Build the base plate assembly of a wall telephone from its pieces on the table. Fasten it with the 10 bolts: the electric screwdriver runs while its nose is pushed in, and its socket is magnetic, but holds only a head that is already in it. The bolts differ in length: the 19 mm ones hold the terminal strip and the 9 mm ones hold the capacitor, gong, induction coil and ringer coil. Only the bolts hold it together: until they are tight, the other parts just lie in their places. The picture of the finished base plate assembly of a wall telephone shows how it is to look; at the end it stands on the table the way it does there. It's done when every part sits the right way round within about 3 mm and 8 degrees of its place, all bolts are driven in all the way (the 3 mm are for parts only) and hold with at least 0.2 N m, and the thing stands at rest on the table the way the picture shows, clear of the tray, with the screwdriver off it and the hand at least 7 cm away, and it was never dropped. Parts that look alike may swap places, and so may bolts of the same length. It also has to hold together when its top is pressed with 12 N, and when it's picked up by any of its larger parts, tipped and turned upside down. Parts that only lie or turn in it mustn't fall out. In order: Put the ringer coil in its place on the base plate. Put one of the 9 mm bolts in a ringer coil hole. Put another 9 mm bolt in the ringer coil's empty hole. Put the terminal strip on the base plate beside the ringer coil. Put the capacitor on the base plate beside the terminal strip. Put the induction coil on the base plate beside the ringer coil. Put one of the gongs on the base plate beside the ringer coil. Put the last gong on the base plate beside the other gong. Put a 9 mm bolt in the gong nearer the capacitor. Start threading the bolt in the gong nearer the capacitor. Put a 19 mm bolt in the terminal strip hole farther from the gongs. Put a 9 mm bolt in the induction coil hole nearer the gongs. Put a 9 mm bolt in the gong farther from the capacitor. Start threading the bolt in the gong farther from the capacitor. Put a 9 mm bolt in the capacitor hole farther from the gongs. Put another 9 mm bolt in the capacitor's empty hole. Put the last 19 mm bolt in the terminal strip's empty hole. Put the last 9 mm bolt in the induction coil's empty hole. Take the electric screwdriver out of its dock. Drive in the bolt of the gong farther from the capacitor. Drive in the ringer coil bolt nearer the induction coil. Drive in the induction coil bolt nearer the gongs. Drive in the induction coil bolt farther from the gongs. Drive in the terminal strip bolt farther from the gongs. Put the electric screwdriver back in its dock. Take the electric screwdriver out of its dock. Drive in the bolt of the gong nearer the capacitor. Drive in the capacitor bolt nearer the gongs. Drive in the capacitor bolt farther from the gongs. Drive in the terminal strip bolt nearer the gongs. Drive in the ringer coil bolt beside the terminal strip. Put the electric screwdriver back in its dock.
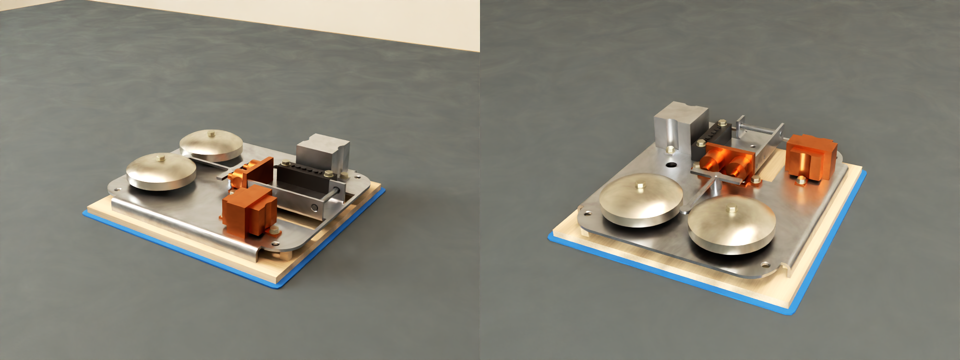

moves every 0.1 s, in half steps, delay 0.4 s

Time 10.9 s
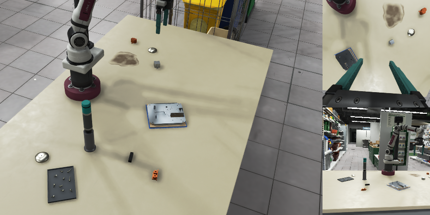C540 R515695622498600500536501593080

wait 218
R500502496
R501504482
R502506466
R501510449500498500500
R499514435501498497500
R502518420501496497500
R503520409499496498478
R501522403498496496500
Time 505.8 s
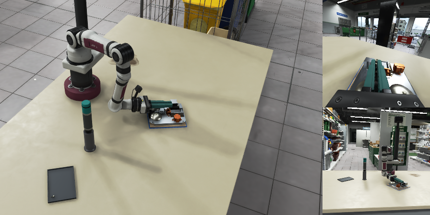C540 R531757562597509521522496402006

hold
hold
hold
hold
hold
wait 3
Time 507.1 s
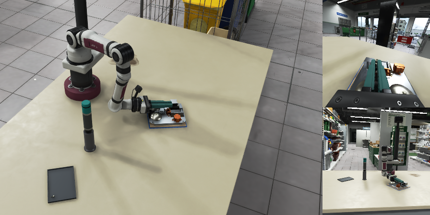C540 R531757562597509521522496402006

hold
hold
hold
hold
hold
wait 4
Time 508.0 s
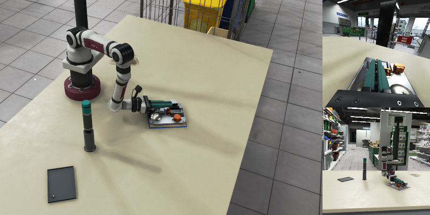C540 R531757562597509521522496402006

hold
hold
hold
hold
hold
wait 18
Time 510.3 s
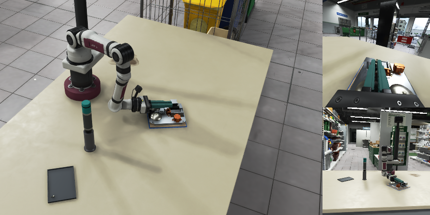C540 R531757562597509521522496402006

hold
hold
hold
hold
hold
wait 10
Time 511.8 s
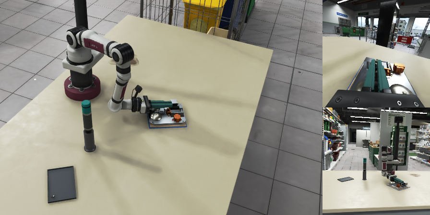C540 R531757562597509521522496402006

hold
hold
hold
hold
hold
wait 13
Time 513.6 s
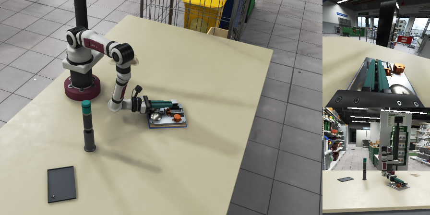C540 R531757562597509521522496402006

hold
hold
hold
hold
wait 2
R500500500500500500514
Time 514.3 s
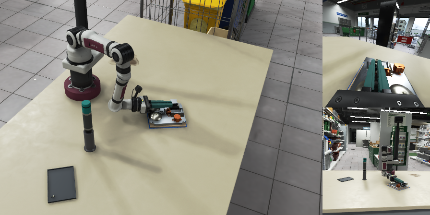C540 R531757562597509521522496402006

R500500500500500500505
hold
hold
hold
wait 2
R490494498
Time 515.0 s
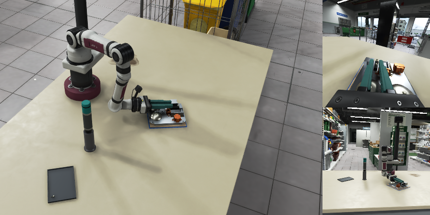C540 R531757562597509521522496402016

R481486496
R480466494
R485446491501500502500
R489442481507508506500
R489448465514518511504
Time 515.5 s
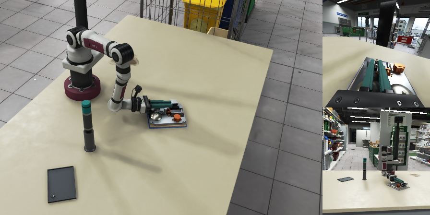C540 R530756561597509521522496402011

R487460456517522514500
R483472451520524515500
R478480451521526513497
R475484454521528513500
R475490454519528513500
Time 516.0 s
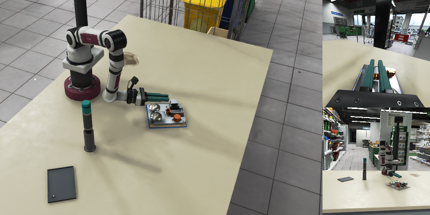C540 R525743557598513515515502401011

R477496453519528513500
R475500450518530512500
R477504449518530512500
R478510444517530514500
R476512441516530512500
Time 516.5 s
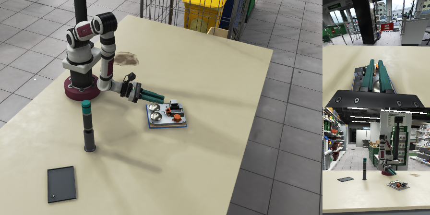C540 R519738544596526495489521403012

R475514439516530512500
R475514439516530512500
R477514438516532512500
R478514435516532511500
R478514435516532511500
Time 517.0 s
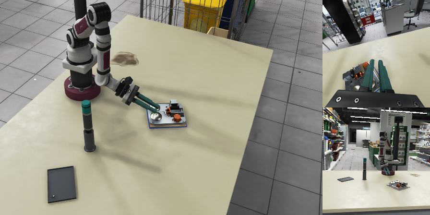C540 R513740529589539475460535415012

R479514437516532511500
R481514438516532511500
R480512441516532511500
R476508445517532510500
R471506445517532508500
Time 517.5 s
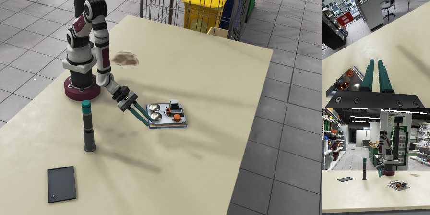C540 R506744511574553459435542437012

R471506445517532508500
R470506448517532508500
R467504449517534508500
R465502450516534506500
R462500453518532505500
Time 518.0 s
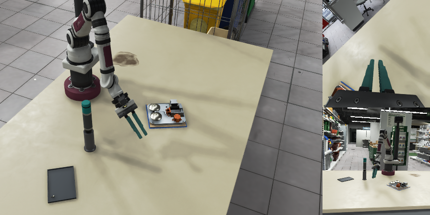C540 R500747495556566449417544466012

R456498456518532507500
R449496455517532508500
R445494454516530506500
R439494457518530505500
R435494461518530505500
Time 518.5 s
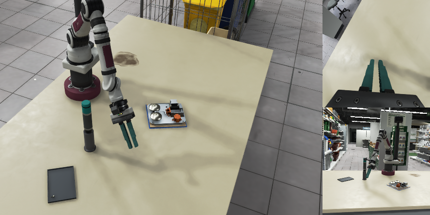C540 R491748482536577448409542500012

R434492466516530506500
R436490469516530506500
R432490475518530505500
R429492479517530503500
R429492483517530503500
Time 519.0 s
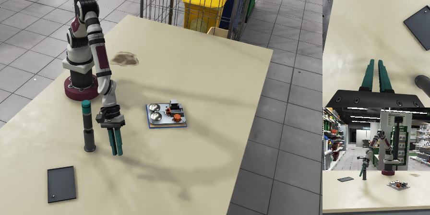C540 R476747471517587455412534533012

R429492488517530503500
R431494491516528502500
R432496495515530500500
R435498502517530499500
R438502508517530499500
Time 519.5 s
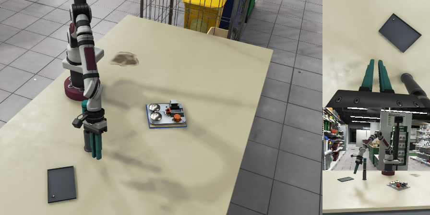C540 R457744465504595467425524561012

R439510512514530498500
R443520514516530497500
R446530517515530495500
R449538518514530496500
R461544515510524498500
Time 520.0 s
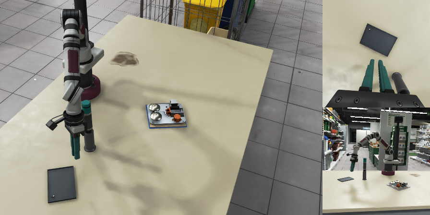C540 R439743464498599483446513583012

R474550510508516499500
R486550504504510500500
R496544502
R499536503
R498526501
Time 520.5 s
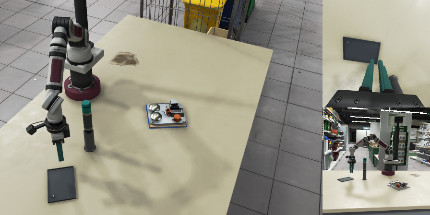C540 R425752469499600497470503595012

R500514500
hold
R500500500
hold
hold
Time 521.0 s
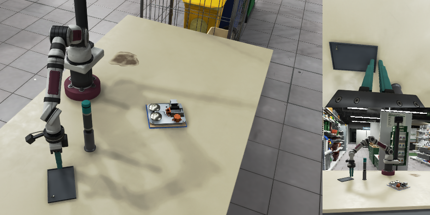C540 R423763470499600499475501597012

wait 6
R500504500
R503510501
R503512501
R500510500
R499506498
R500504500
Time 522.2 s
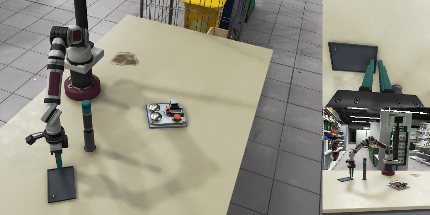C540 R423764470499600499475501597012

R500502500
hold
hold
R500500500500500500488
hold
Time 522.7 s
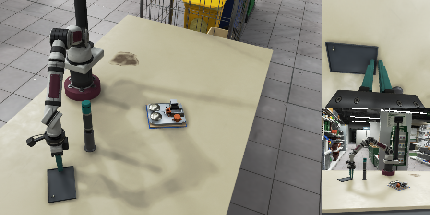C540 R423766470499600499475501597012

hold
hold
hold
hold
hold
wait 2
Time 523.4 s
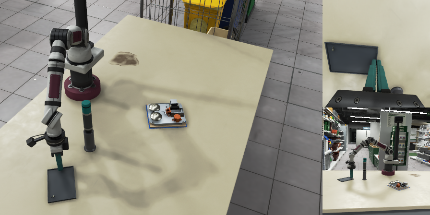C540 R423766470499600499474501597003

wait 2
R501498502
R501496506
R502496514
R501498522
R499498527
R498498529
R500500529
R500500530
R502500534502498499500
